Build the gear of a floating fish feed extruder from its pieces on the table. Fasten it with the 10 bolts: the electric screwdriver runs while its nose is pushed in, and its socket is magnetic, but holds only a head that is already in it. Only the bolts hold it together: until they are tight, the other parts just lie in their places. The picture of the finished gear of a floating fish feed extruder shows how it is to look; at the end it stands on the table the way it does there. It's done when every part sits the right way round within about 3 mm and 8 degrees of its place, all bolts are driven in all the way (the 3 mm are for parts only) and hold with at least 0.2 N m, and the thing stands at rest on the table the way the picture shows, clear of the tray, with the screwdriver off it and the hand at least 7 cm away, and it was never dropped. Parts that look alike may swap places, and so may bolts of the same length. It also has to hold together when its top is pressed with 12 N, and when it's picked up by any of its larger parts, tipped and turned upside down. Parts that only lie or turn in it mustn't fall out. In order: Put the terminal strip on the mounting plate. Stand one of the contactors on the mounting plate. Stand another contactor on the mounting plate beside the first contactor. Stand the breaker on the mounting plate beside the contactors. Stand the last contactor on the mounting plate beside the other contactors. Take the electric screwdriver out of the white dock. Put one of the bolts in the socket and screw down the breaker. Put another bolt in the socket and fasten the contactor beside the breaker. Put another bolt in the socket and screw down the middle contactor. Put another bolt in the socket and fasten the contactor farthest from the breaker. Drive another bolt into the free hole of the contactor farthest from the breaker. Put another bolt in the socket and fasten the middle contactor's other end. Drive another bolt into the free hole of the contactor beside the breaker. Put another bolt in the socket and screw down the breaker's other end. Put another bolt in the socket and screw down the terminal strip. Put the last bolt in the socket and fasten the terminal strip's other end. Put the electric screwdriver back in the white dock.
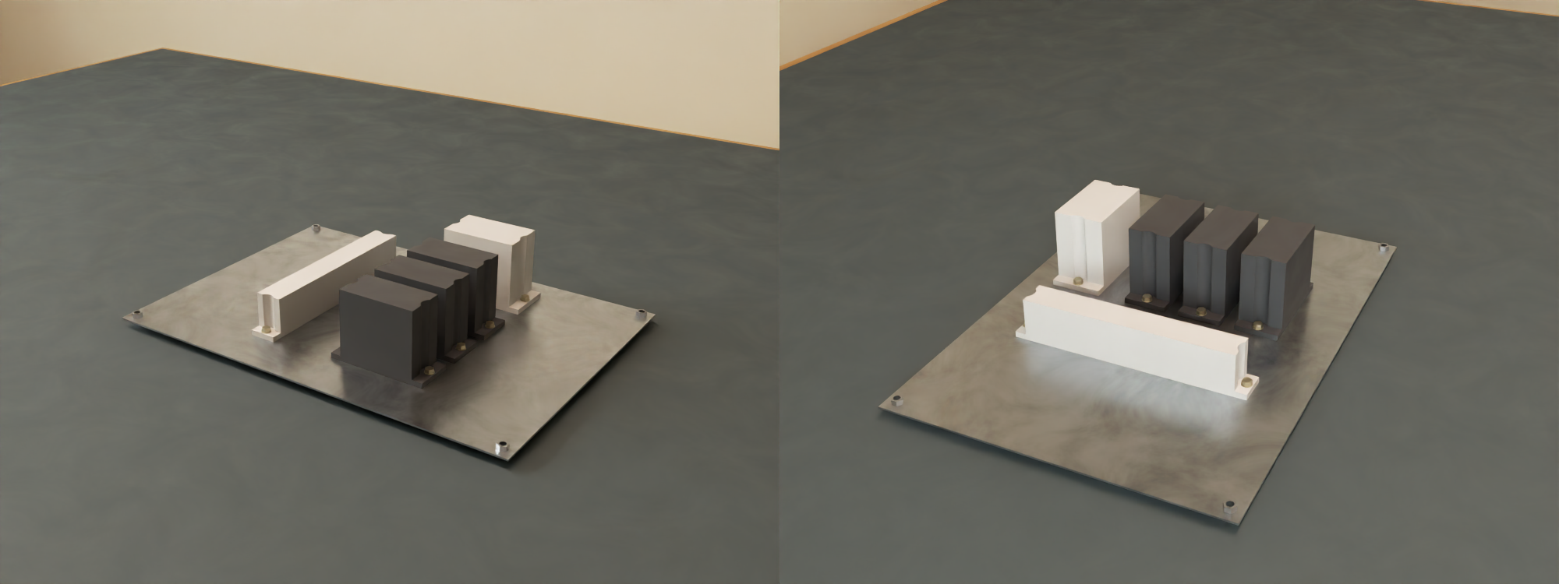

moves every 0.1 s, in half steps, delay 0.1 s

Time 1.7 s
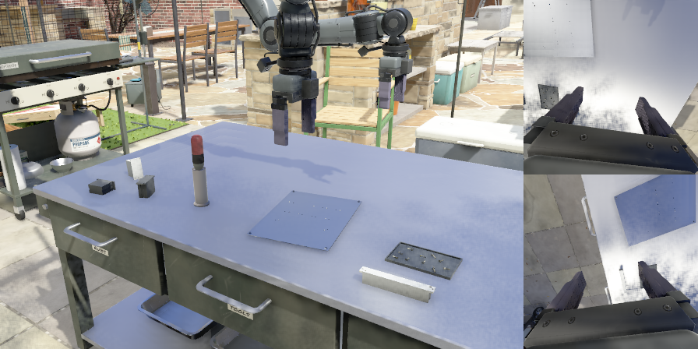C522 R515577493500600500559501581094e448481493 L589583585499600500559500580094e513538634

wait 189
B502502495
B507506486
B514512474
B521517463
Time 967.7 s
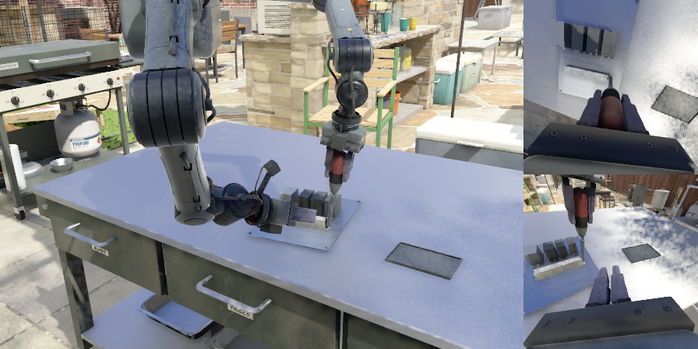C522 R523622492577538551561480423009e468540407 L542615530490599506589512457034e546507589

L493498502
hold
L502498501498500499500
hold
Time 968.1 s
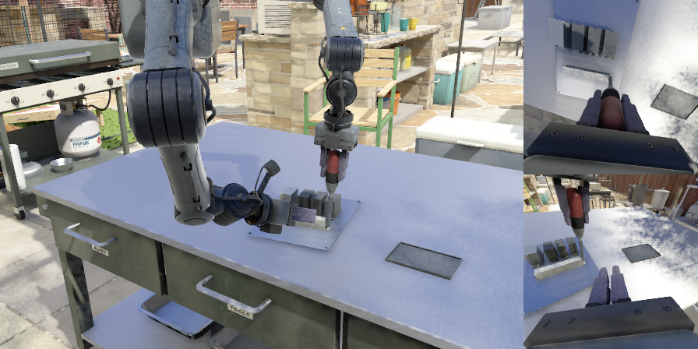C522 R523622492577538551561480423009e468540407 L540615531494600505590508456034e546507591

hold
hold
hold
hold
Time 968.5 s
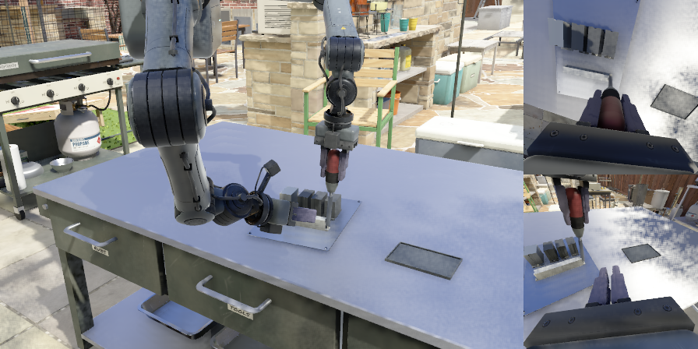C522 R523622492577538551561480423009e468540407 L540615531494600504590507456034e546507591

L500500500
L498502499499500498500
L498504499
L500506500
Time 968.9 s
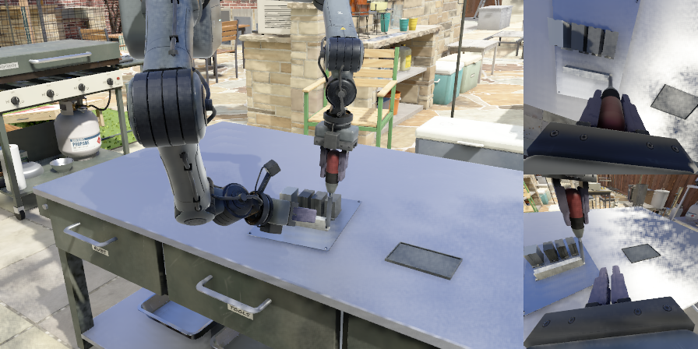C522 R523622492577538551561480423009e468540407 L540615531495600504590506456034e546508591

L502506501
hold
L500506500
L500508500
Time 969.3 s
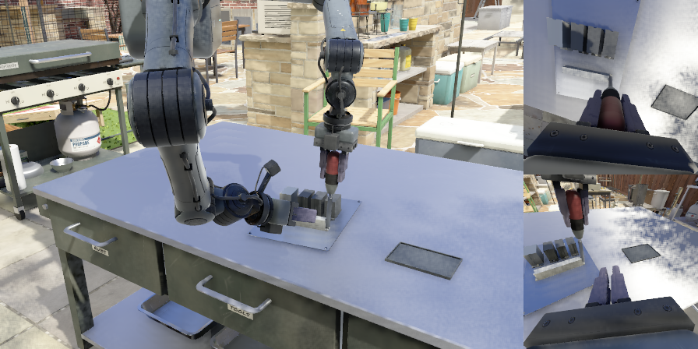C522 R524622492577538551561480423009e468540408 L540616531494600504590507456034e546508591

hold
L499506502
L499506502
hold
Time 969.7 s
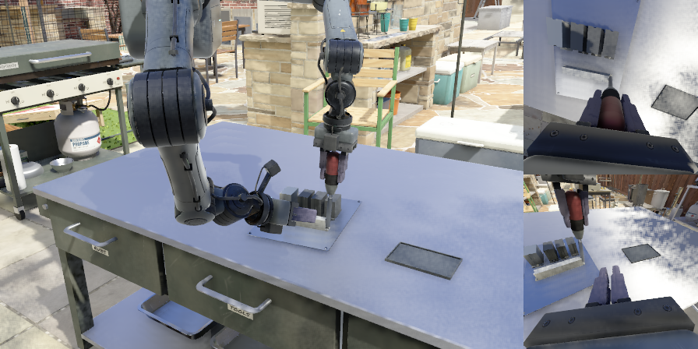C522 R524622492577538551561480423009e468540408 L540616531494600504590507456034e546508591

hold
hold
hold
L502506501
